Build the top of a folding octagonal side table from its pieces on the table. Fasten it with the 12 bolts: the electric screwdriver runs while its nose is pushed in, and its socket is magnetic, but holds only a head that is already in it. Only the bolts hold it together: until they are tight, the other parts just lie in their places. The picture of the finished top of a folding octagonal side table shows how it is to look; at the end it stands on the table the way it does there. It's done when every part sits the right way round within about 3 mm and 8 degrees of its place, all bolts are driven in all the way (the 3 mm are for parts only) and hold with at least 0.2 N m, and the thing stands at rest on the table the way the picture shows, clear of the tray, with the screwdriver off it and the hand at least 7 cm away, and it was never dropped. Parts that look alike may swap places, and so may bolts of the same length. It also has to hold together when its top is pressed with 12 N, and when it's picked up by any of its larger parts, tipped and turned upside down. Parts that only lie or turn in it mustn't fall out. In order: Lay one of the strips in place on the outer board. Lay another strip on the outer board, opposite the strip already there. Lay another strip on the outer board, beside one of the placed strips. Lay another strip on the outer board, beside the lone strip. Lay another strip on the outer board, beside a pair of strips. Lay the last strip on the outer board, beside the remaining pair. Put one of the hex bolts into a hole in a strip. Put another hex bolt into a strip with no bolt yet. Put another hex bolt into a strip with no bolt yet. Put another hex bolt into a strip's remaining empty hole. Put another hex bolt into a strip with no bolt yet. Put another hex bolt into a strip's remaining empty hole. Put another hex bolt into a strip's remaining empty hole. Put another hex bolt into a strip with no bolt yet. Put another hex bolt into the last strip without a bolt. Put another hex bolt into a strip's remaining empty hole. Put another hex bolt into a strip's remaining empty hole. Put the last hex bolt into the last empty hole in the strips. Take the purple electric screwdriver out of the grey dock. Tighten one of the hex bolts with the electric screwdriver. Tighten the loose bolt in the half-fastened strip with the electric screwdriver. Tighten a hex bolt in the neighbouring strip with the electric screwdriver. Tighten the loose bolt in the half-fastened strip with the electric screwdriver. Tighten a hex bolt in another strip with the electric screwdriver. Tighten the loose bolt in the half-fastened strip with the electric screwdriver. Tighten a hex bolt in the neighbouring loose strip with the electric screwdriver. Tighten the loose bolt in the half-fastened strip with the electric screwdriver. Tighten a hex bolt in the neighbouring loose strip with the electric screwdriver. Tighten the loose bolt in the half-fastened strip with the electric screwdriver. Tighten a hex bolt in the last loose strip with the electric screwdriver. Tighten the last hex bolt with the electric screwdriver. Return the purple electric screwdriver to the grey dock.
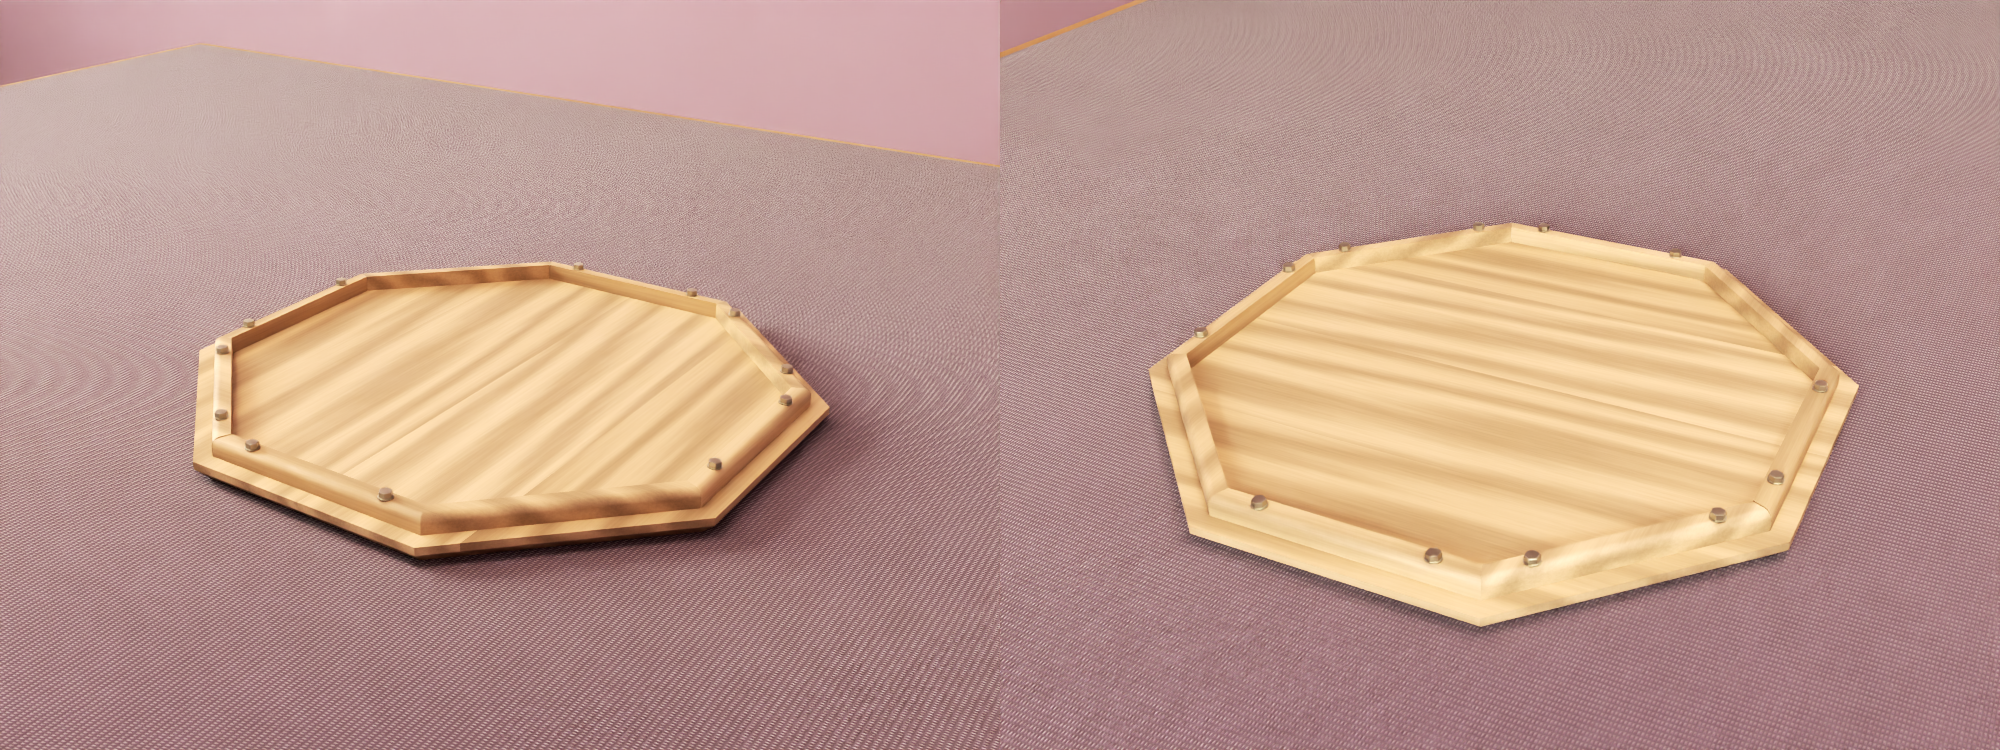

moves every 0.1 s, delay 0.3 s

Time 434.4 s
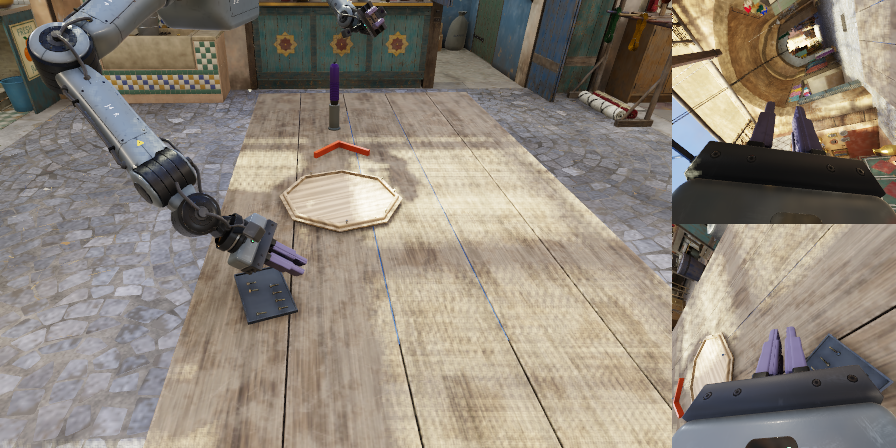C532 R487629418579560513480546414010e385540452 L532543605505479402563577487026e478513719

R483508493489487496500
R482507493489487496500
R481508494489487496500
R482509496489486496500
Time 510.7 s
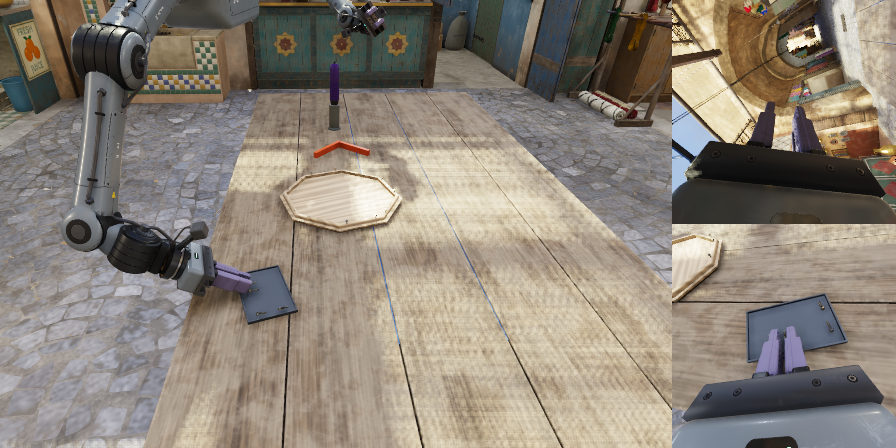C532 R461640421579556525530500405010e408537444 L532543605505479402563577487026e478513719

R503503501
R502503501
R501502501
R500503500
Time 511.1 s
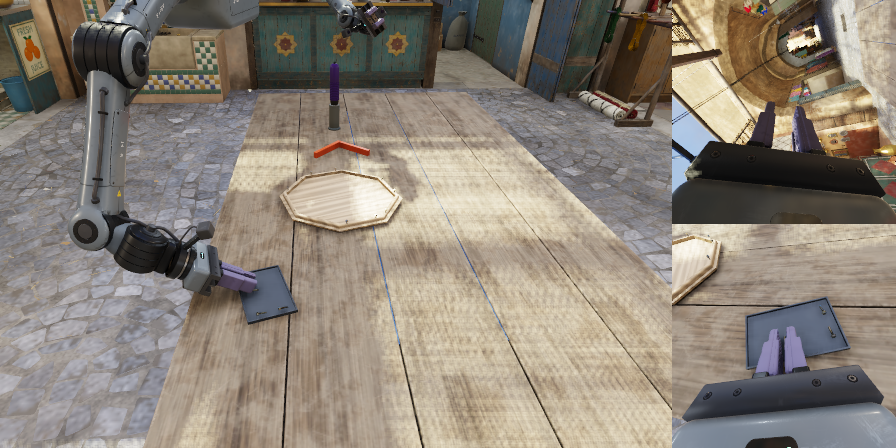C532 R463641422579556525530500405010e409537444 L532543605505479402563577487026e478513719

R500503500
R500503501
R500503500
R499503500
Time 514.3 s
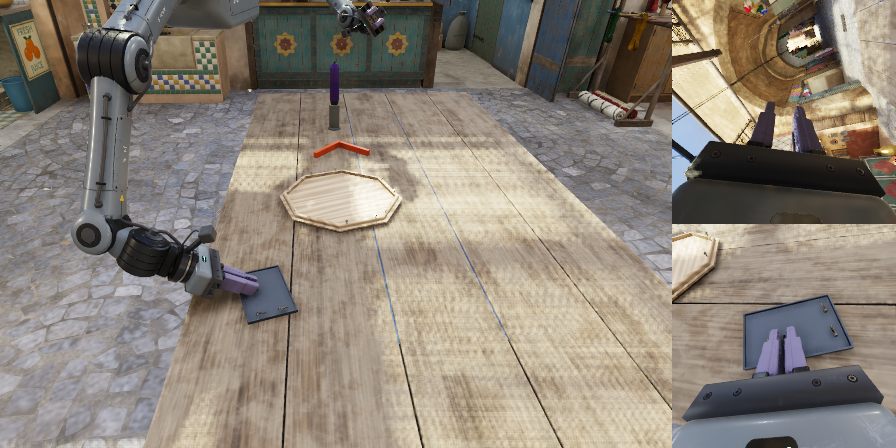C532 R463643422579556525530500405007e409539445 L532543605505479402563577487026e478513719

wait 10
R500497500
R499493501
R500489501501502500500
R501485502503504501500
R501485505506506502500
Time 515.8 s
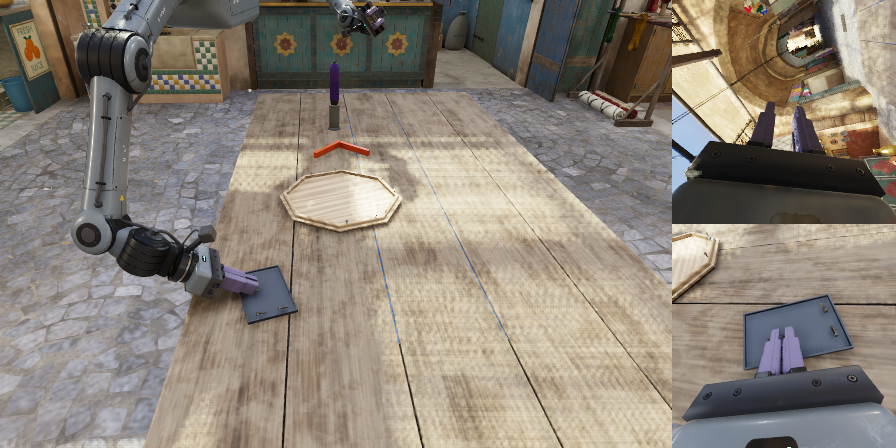C532 R463642422579556525530500405006e409538445 L532543605505479402563577487026e478513719

R502487507509509503500
R502490509511512503500
R502491510512513504500
R502492510512513504500
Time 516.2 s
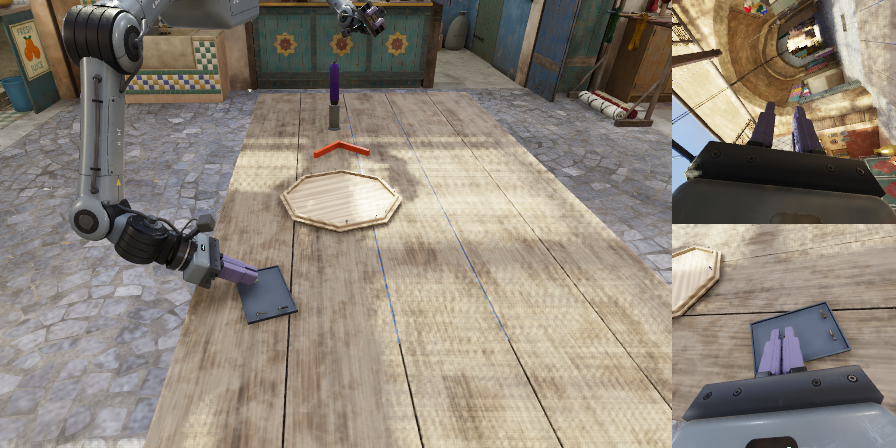C532 R463636423580556523524505403006e409529441 L532543605505479402563577487026e478513719

R503493509512513504500
R503493509512512504500
R502493509512512504500
R501494510513513504500
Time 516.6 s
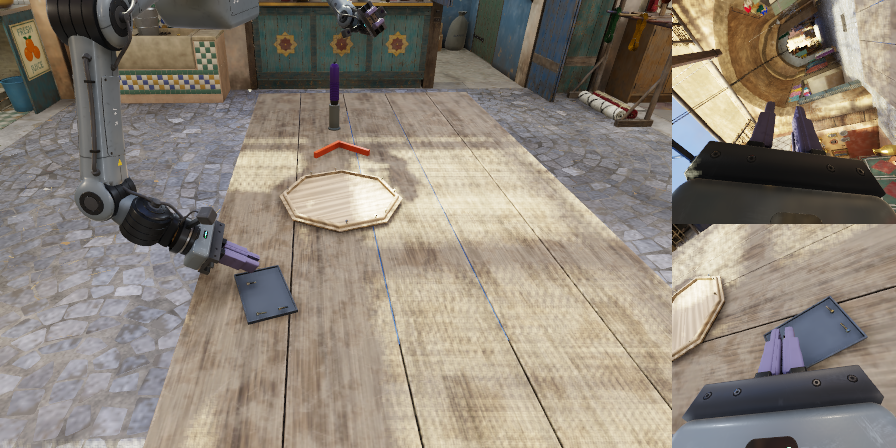C532 R464632427580557517504523403006e407520439 L532543605505479402563577487026e478513719

R501494510513512504500
R502494510512512504500
R503495510512512504500
R504495510513512504500
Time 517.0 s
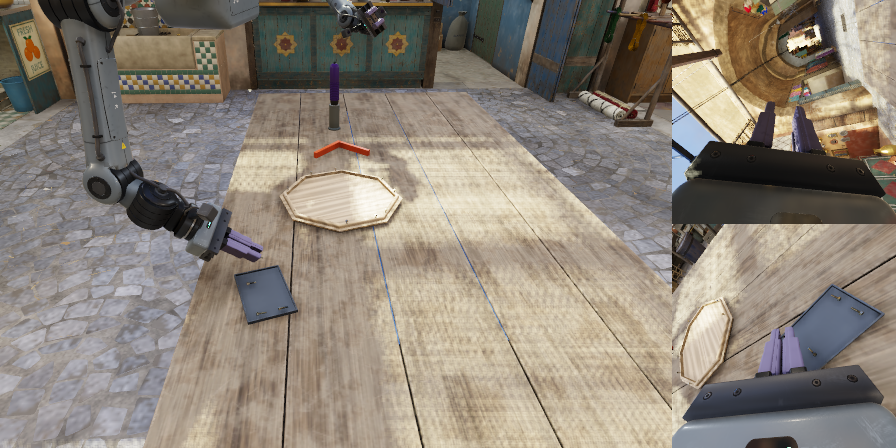C532 R465629431579559512484541410006e406513438 L532543605505479402563577487026e478513719

R503495510513512504500
R502495510513512505500
R502496510513512505500
R502497510513512504500
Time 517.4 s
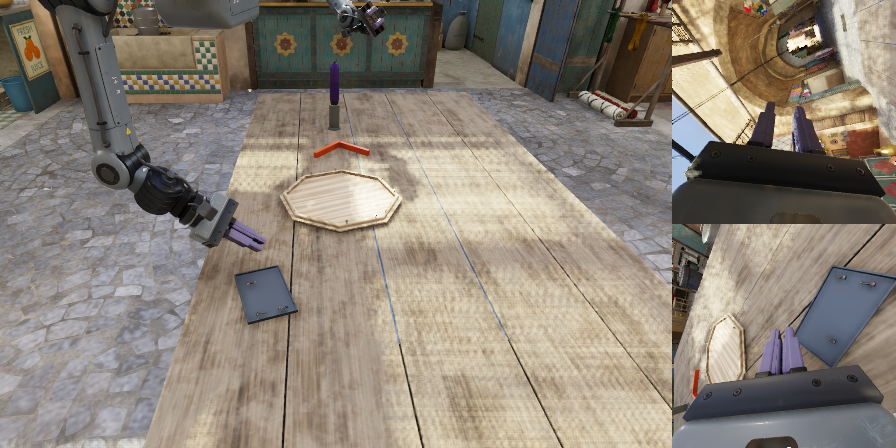C532 R466627436578562509465555424006e405508438 L532543605505479402563577487026e478513719

R502498511513512504500
R502499511513511505500
R502500512513511505500
R501500512513511505500
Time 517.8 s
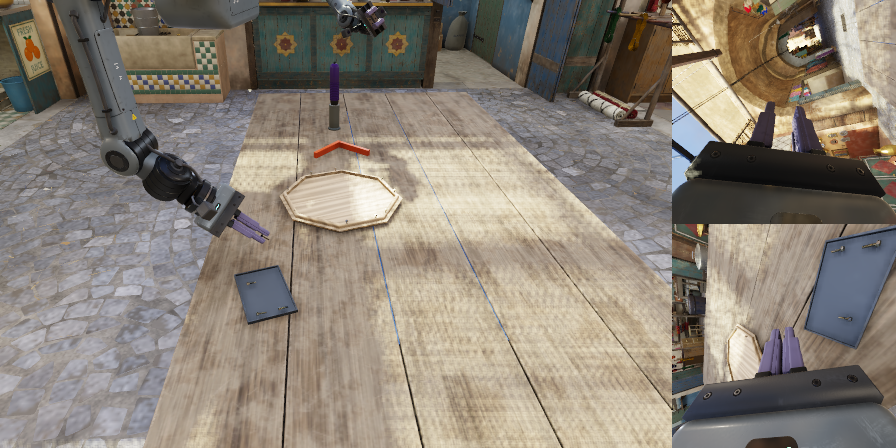C532 R467625440575566508448566445006e404503438 L532543605505479402563577487026e478513719

R501499512513511505500
R502499512513512506500
R502500513513512506500
R502500514513511505500
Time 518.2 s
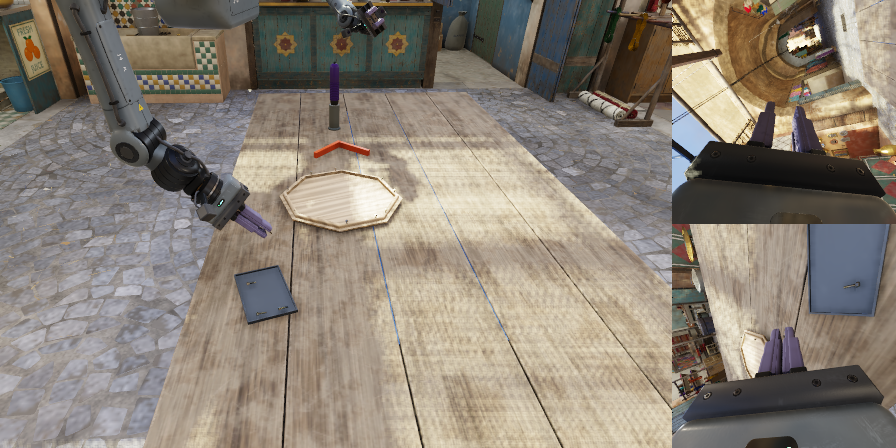C532 R468625446571570509435570469006e403501439 L532543605505479402563577487026e478513719

R502499514513511505500
R502499514514511506500
R503499515514510506500
R503499516513510506500
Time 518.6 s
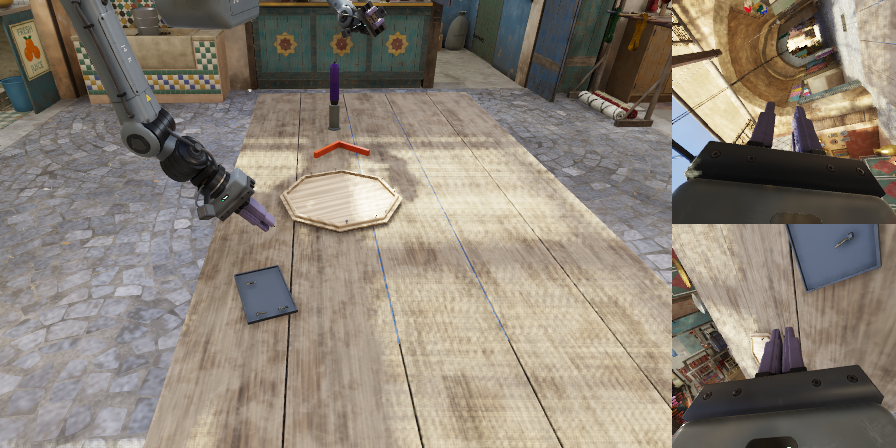C532 R469625451567573510427568496006e403499439 L532543605505479402563577487026e478513719

R502499516513511507500
R501500517513511507500
R502500517512511507500
R503500518512511507500
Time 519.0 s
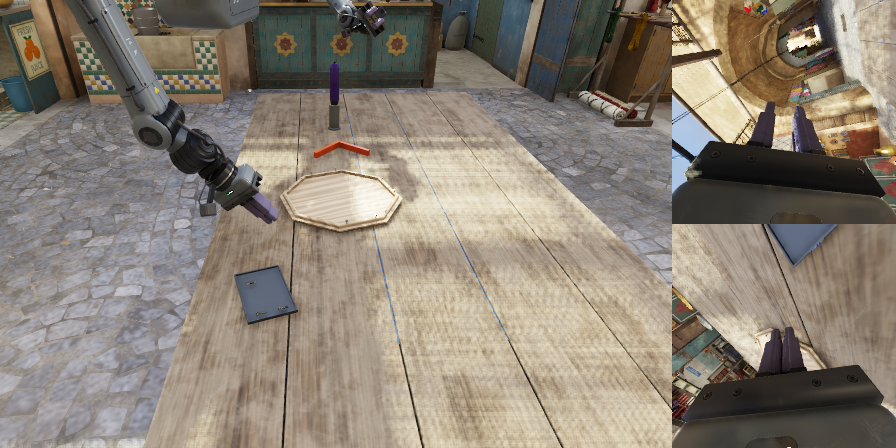C532 R470624458562577515422559522006e403498439 L532543605505479402563577487026e478513719

R503499518513511507500
R503498519513511508500
R503500520512510509500
R504502522511510509500
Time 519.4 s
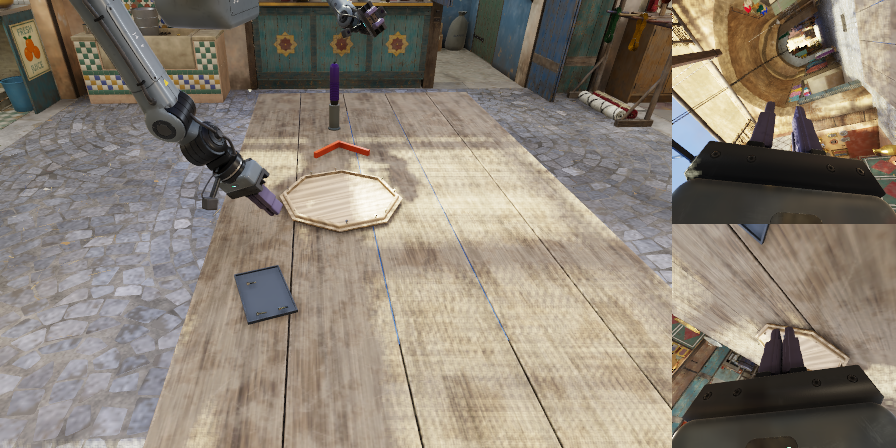C532 R471624466557580520423544546006e403497439 L532543605505479402563577487026e478513719

R505504524511511509500
R504508525510512510500
R504511526508512510500
R504513527506512510500
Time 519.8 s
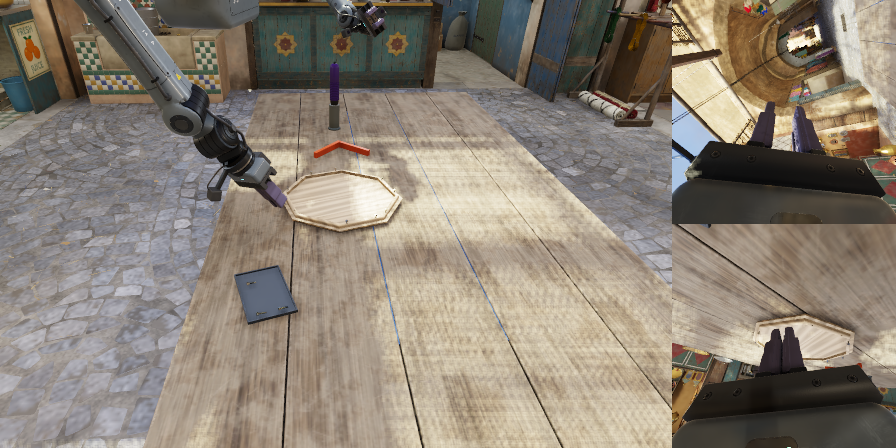C532 R472624475550582526428523565006e404499439 L532543605505479402563577487026e478513719

R504515527504512510500
R504513521502510509500
R503510514501507506500
R501506507500504503500
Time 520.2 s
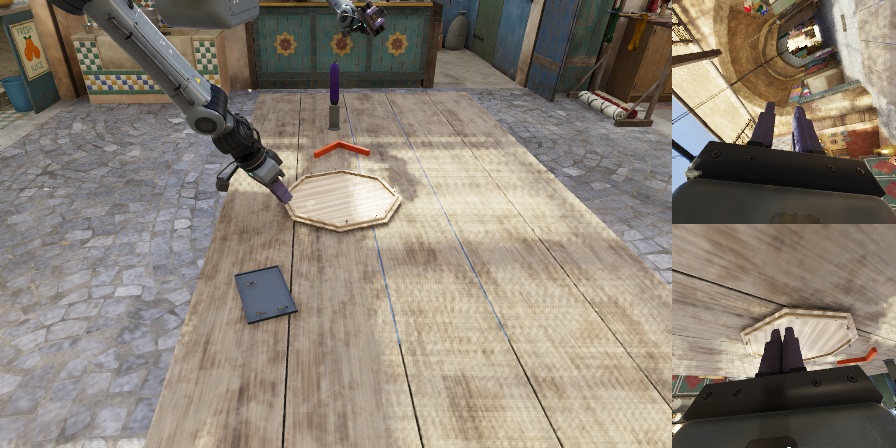C532 R474629487543586528440504580006e407507438 L532543605505479402563577487026e478513719

R500503503
hold
R500501500
hold
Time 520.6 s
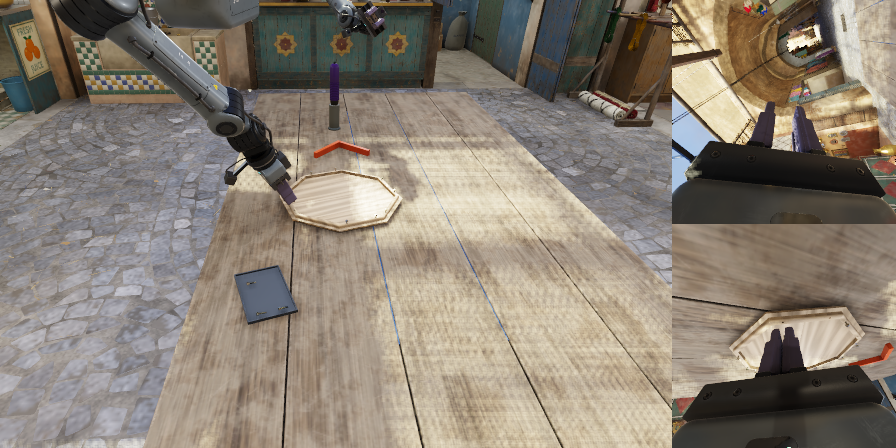C532 R475634493538589525450497586006e411515438 L532543605505479402563577487026e478513719

hold
hold
hold
hold
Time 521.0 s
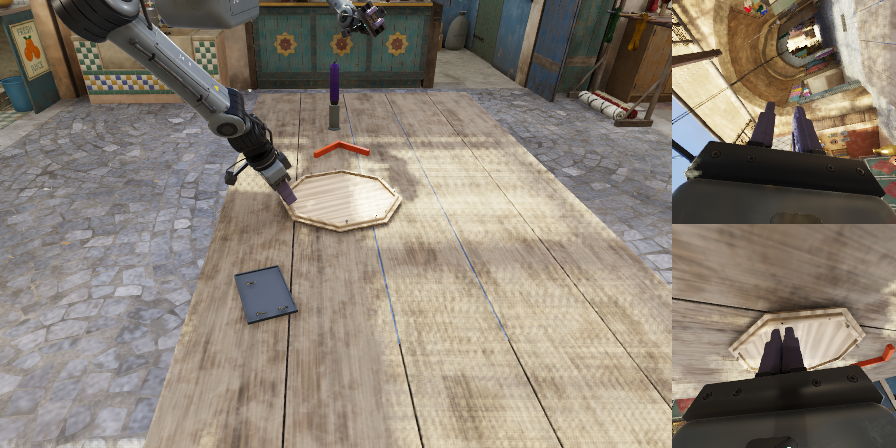C532 R475634494538589525449497586006e411515438 L532543605505479402563577487026e478513719

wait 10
R500502500
R500504500
R500505500
R500506500
R500506500
R500505500
R499505500500501501500
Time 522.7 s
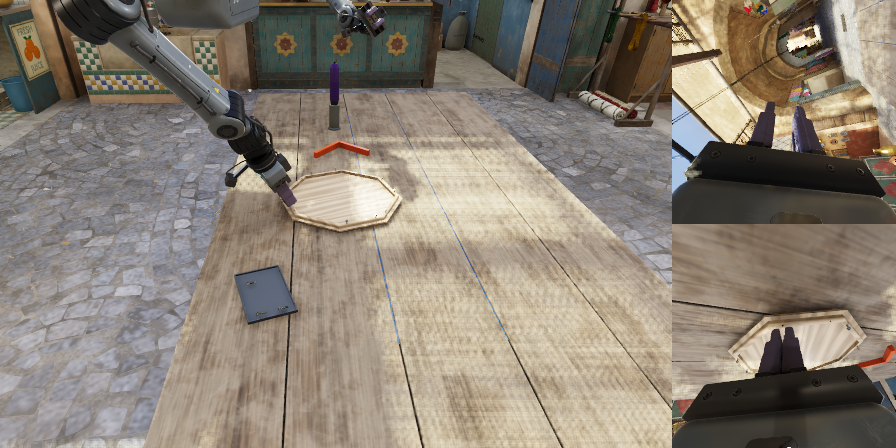C532 R475636494537589525449497586006e411516438 L532543605505479402563577487026e478513719

R499505499
R500504499
hold
R500501500
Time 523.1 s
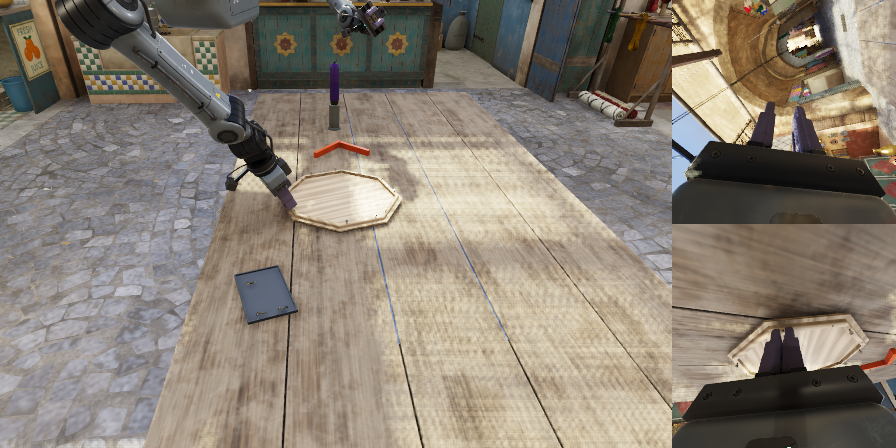C532 R475638494537589525450497587006e412518438 L532543605505479402563577487026e478513719

hold
R500501501
R500501501
R500501500
R500501499
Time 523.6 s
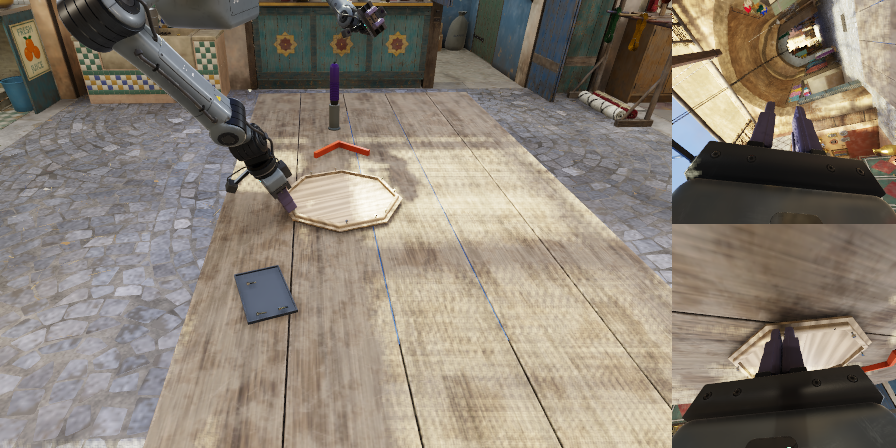C532 R475639493537590525450497587006e412519438 L532543605505479402563577487026e478513719

R500501500
R500501500
R500501500
hold
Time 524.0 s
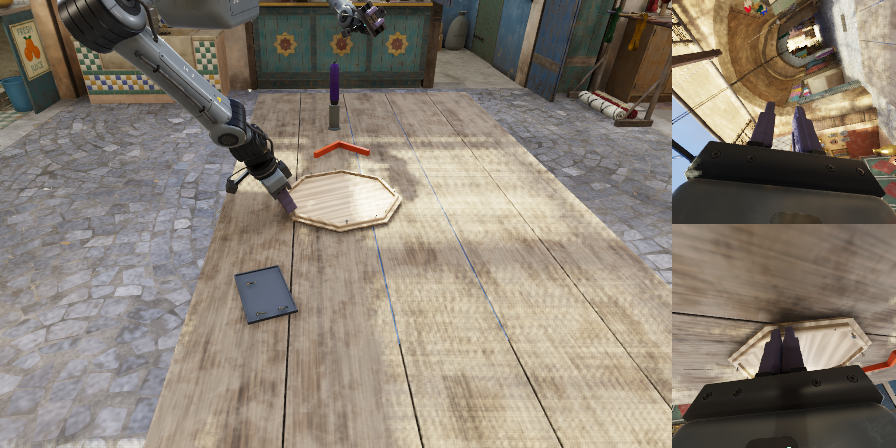C532 R475640493537590525450497587006e412519439 L532543605505479402563577487026e478513719

R500501500
hold
R500502500
R500503499
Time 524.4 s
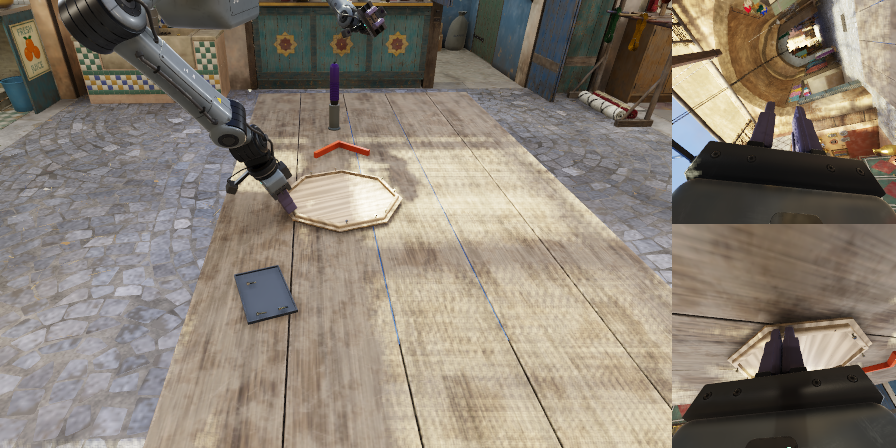C532 R475640493537590525450497587006e413520439 L532543605505479402563577487026e478513719

R500503500
R500503500
R500502500500500500514
R500501500500500500510
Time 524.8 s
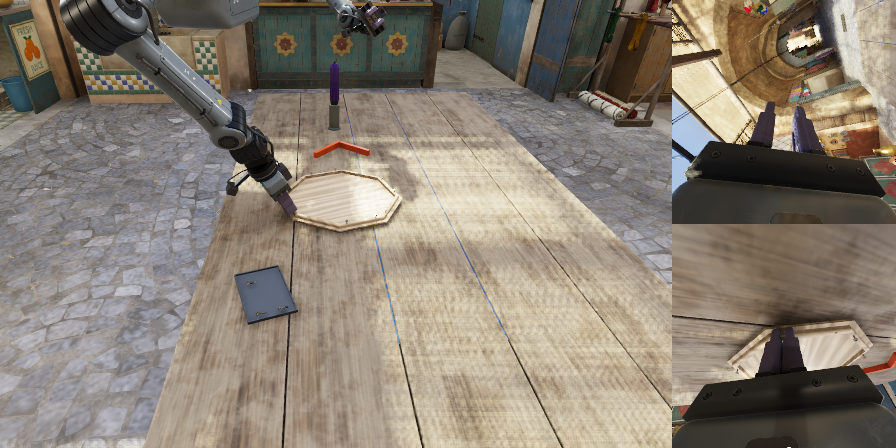C532 R475641493537590525450497587006e413520439 L532543605505479402563577487026e478513719

hold
hold
hold
hold
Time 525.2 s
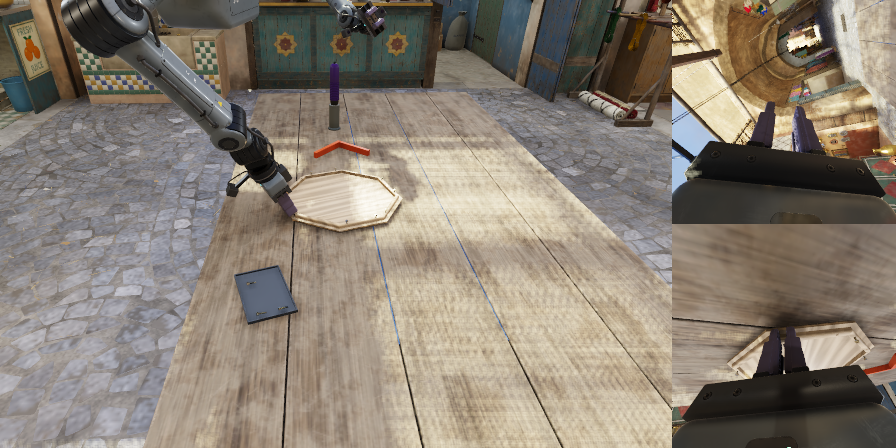C532 R475642493537590525450497587017e413521439 L532543605505479402563577487026e478513719

hold
hold
hold
hold
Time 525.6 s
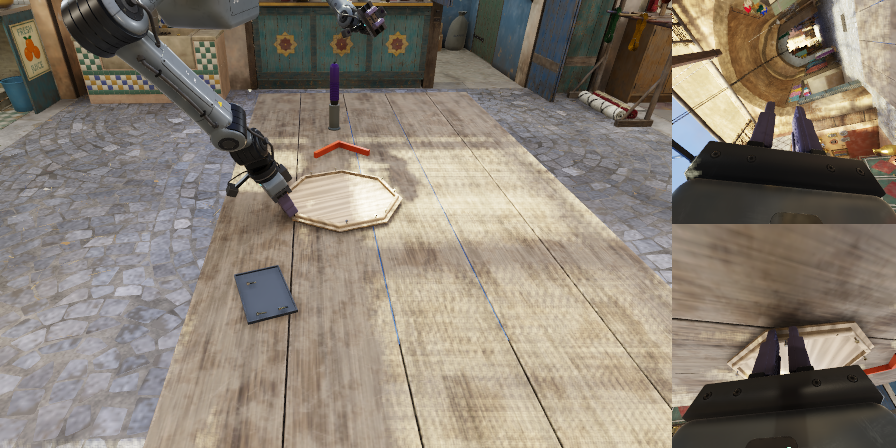C532 R475642493537590525450497587016e413521439 L532543605505479402563577487026e478513719

hold
hold
hold
hold
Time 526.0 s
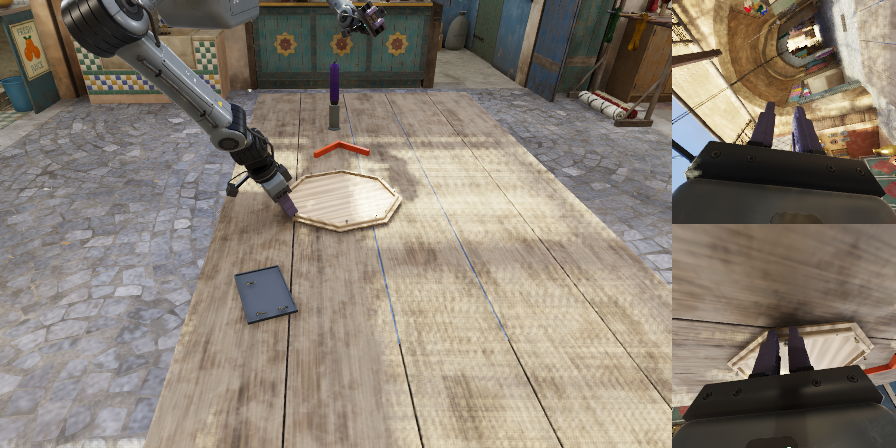C532 R475642493537590525450497587016e413521439 L532543605505479402563577487026e478513719

hold
hold
hold
hold
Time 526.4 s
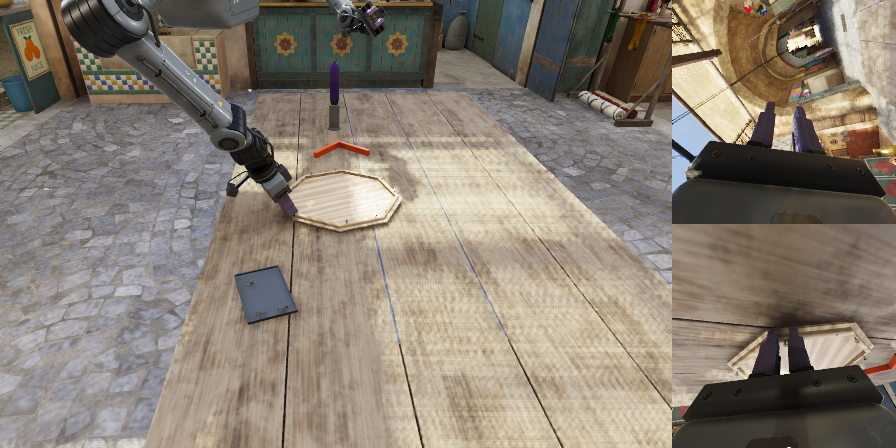C532 R475642493537590525450497587016e413521439 L532543605505479402563577487026e478513719

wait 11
R500497500
R500493500500499500494
R505487497499498499500
R511482492499497498500
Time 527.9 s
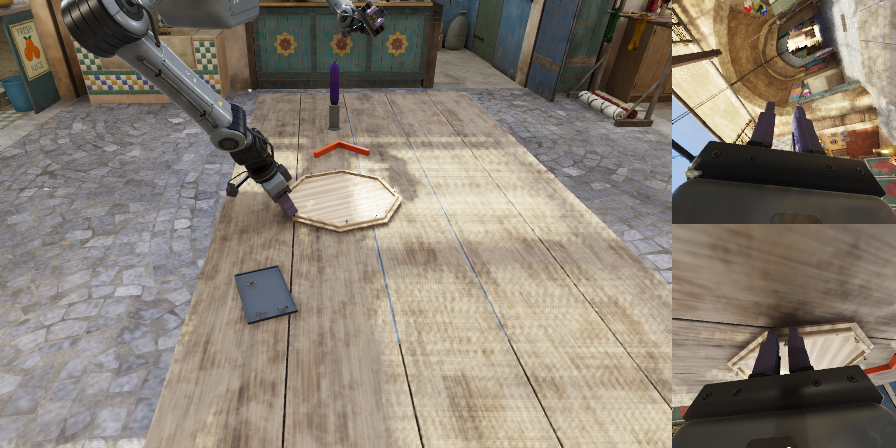C532 R475642493537590525450497587016e413521439 L532543605505479402563577487026e478513719

R521480485498495495504
R529481478497492493500
R535482473496490492500
R538483469495489491500
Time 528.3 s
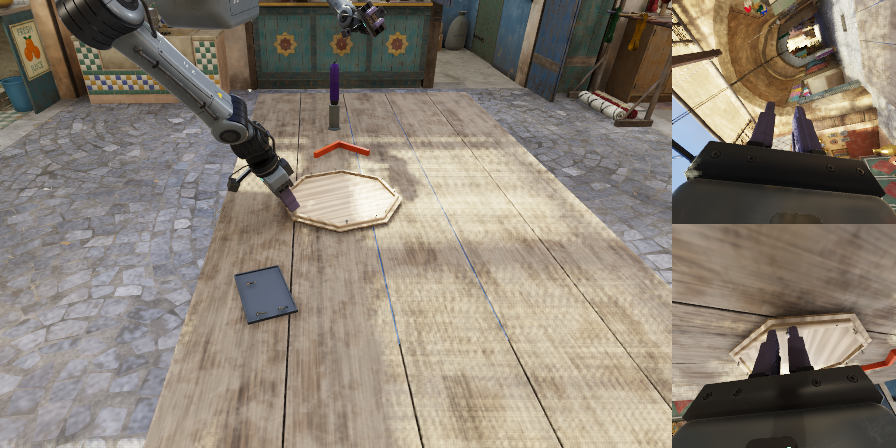C532 R477637492538589525448498585011e412517438 L532543605505479402563577487026e478513719

R539483467494489490500
R538484467493488490500
R537487467492488490500
R534489466491488489500
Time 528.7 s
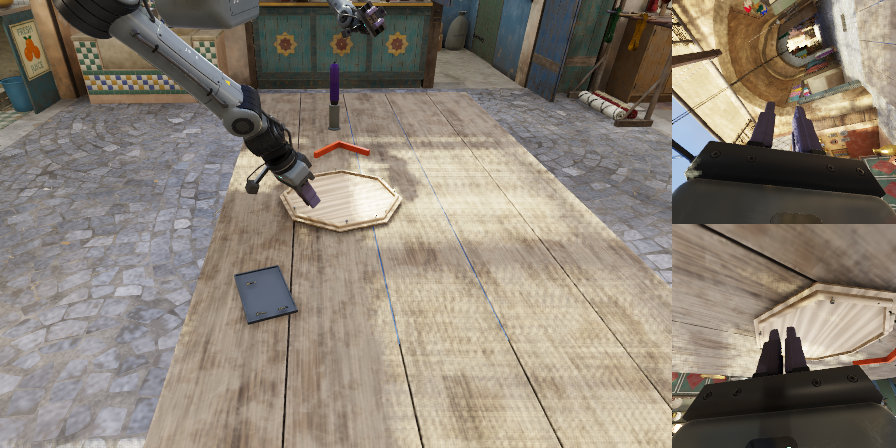C532 R492628480545586526437510577010e412513438 L532543605505479402563577487026e478513719

R530490467491488489500
R526491468490488490500
R522494470490488490500
R518498472490488490500
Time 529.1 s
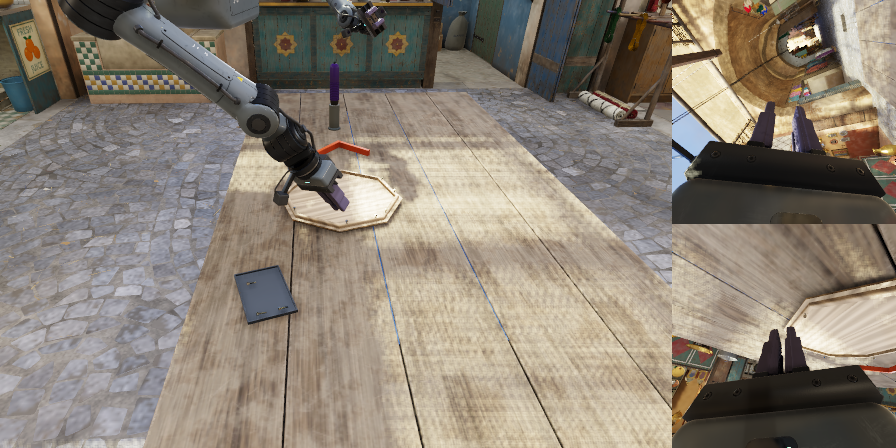C532 R509622465553581525427530561010e414514438 L532543605505479402563577487026e478513719

R515499473489489490500
R514499475489489490500e507503500
R510500476489488491500
R508499476489489491500
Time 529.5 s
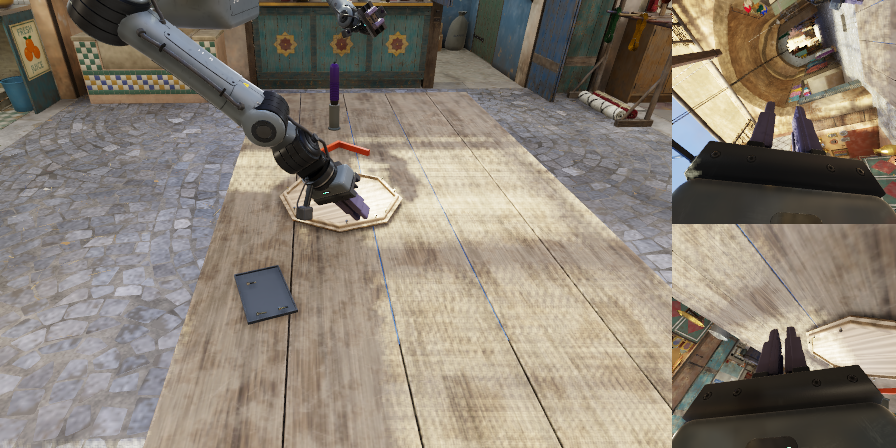C532 R519619452561576524423549541010e416517438 L532543605505479402563577487026e478513719

R503501478489489491500
R502501479488489491500
R500501480487489492500
R497500482488489492500
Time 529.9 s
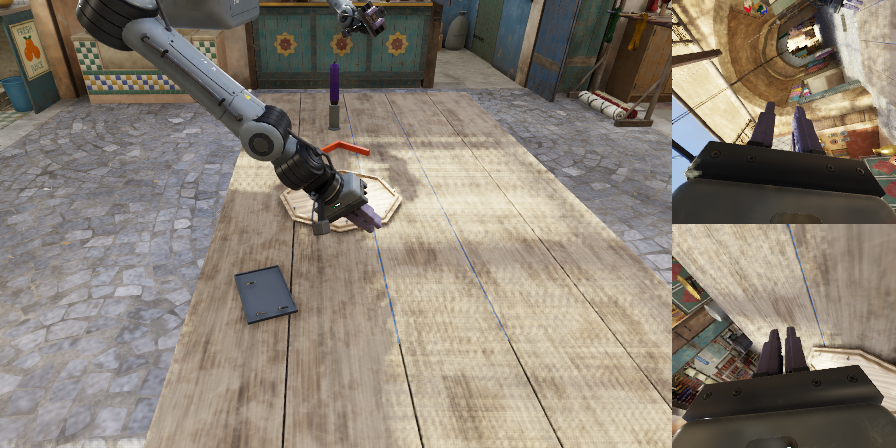C532 R524619441567570523426565517010e419518438 L532543605505479402563577487026e478513719

R494500484488489492500
R491500486487489492500
R489500487487489492500
R487501487488489493500
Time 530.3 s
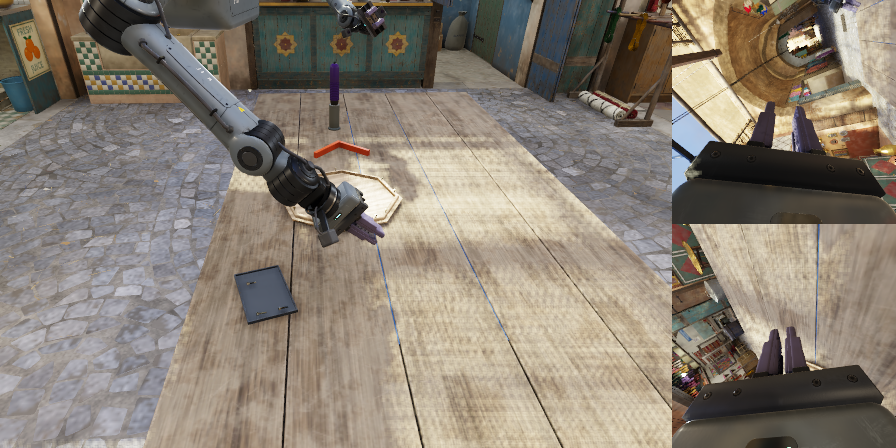C532 R524619432572565523435575491010e419520438 L532543605505479402563577487026e478513719

R485501488487489493500
R484500490487489493500
R481501492487489493500
R479501493487489493500
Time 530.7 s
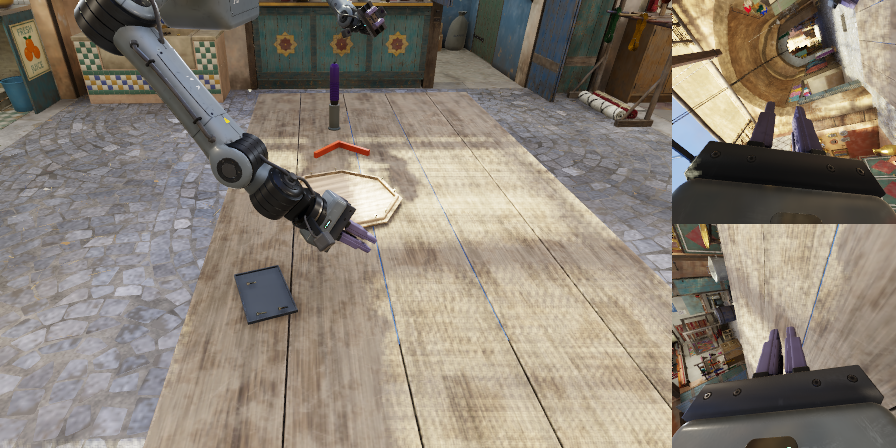C532 R519619426576561523447578466010e418520438 L532543605505479402563577487026e478513719

R477501493487489494500
R476502493487489494500
R475503495487489493500
R473505497487489494500
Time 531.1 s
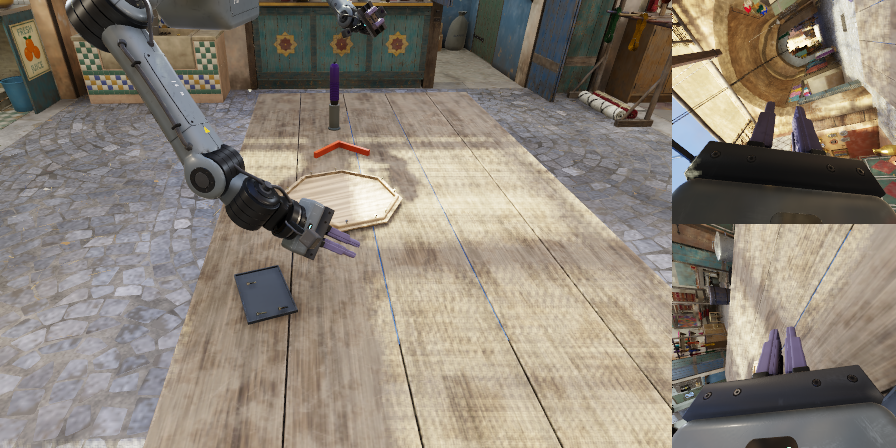C532 R511619422578558524464573442010e415519438 L532543605505479402563577487026e478513719

R471507497487488494500
R471508497488488494500
R470510499488489494500
R469511501487489494500
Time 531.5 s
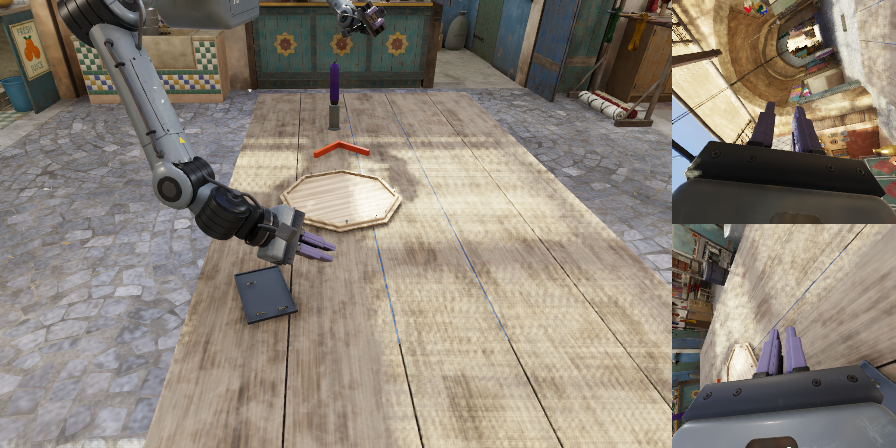C532 R499621420579556526482561423010e412518438 L532543605505479402563577487026e478513719

R468511501487488495500
R467510501487488495500
R465511502487488494500
R464512502487488494500
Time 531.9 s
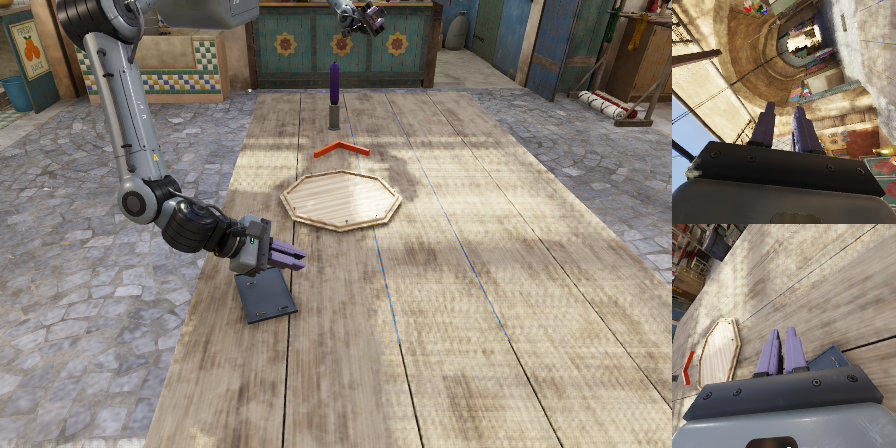C532 R486625419579554529502546411010e411522439 L532543605505479402563577487026e478513719

R464513502487488495500
R463513502487488495500
R465514504488488495500
R467515505489489496500
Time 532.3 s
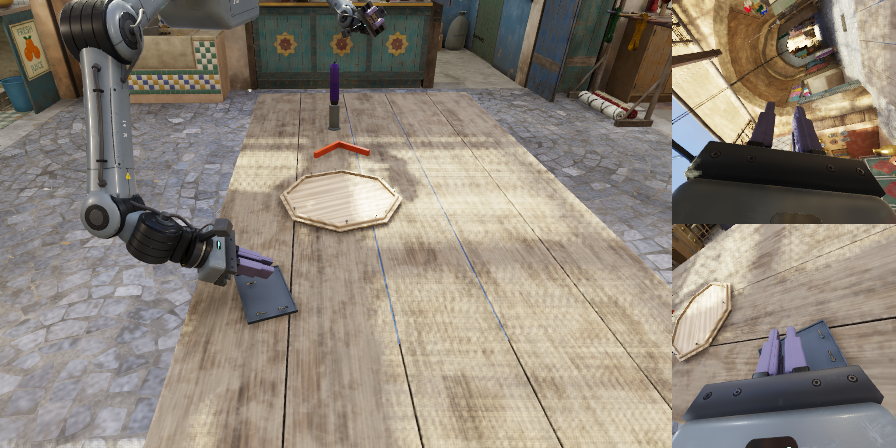C532 R470630420577554533522525406010e409528441 L532543605505479402563577487026e478513719

R475512504492492497500e486525515
R484508501495495498500
R491505500497497499500e493509506
R496502501
